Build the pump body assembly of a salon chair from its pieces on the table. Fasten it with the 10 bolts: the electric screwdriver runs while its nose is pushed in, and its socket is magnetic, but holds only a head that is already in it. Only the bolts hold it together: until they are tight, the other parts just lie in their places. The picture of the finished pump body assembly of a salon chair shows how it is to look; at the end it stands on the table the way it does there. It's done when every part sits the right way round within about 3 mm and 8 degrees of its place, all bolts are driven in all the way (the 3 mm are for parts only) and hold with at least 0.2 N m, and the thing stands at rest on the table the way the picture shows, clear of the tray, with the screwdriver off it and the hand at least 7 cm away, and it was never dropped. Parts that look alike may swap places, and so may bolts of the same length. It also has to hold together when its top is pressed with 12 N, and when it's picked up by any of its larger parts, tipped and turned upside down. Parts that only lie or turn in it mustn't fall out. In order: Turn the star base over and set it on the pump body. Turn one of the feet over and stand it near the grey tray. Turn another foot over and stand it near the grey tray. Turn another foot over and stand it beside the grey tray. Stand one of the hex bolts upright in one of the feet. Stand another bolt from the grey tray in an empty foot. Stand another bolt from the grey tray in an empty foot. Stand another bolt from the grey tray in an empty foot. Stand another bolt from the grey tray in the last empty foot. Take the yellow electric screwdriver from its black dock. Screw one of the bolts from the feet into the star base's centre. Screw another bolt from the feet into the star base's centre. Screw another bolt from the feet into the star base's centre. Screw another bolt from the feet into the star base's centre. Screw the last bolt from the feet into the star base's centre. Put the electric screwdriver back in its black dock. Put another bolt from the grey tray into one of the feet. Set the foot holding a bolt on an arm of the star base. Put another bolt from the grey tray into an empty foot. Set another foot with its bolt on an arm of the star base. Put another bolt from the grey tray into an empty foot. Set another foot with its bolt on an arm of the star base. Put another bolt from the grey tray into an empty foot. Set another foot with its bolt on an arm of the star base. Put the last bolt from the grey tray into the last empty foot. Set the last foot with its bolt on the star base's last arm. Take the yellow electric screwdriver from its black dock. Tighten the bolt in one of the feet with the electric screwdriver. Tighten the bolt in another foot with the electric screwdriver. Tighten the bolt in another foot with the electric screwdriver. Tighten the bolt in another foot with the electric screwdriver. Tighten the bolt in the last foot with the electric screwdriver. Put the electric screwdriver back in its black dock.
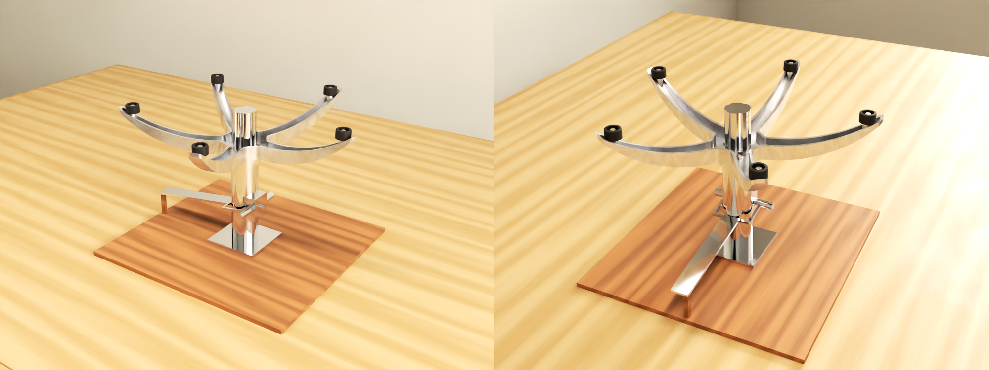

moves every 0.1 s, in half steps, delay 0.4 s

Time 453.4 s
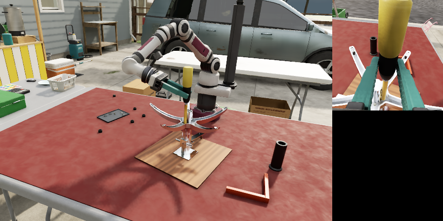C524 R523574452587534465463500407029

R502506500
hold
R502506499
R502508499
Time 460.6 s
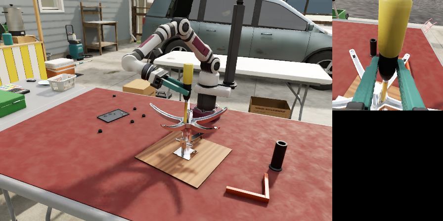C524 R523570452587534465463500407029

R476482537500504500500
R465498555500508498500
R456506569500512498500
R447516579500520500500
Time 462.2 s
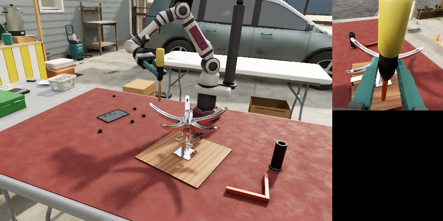C524 R497566491556533424420500440029

R455518563502540500500
R457518563502538500500
R457518563502540500500
R455518563502540499500
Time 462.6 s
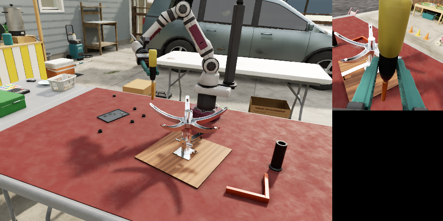C524 R489569503534533412407500464029

R455518565502540499500
R455518565500540500500
R455518565500540500500
R457518565502540500500
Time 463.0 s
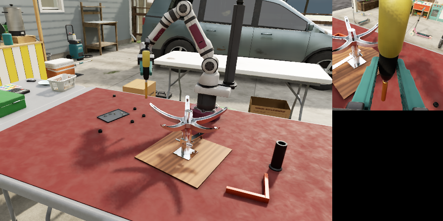C524 R480573516508533406400500492029

R457516565502542500500
R456516567502542500500
R456518567502540499500
R456518567500540498500
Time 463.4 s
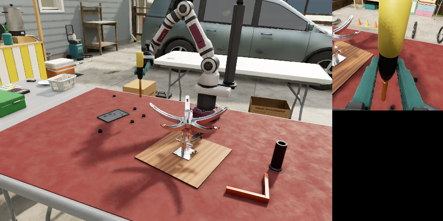C524 R469577530478533408403500523029

R456516567500542500500
R456516567502542500500
R456516567502542500500
R456516567500542500500
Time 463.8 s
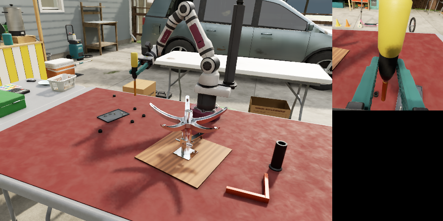C524 R460581544454534418413500549029

R458516570500542500500
R458516570502542499500
R458516570502540499500
R458518570500542500500
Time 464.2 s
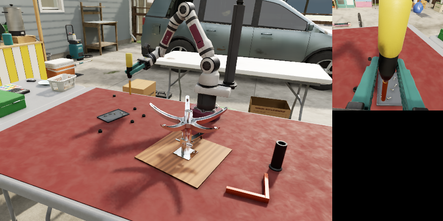C524 R451584557433534434430500572029

R460516568500542500500
R460516568502542500500
R460516570502540500500
R456518576500540500500
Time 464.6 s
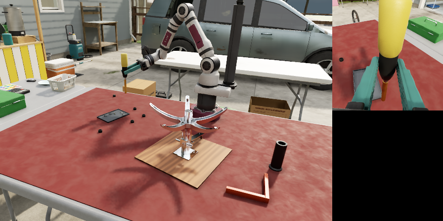C524 R442587571417535456453500588029

R452520583500540498500
R446524590502538499500
R448526590502532500500
R453526581500522500500
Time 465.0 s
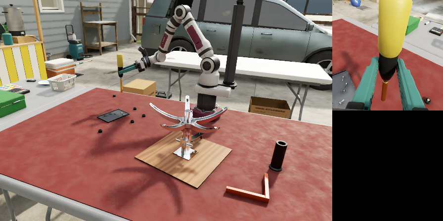C524 R434590583409534477476500597029

R463524565500514500500
R473526549
R481528532
R490528516
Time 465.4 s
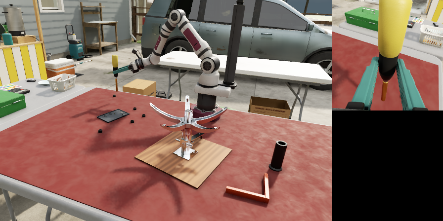C524 R424595600406535501501500600029

R497524505
R500514502
hold
hold
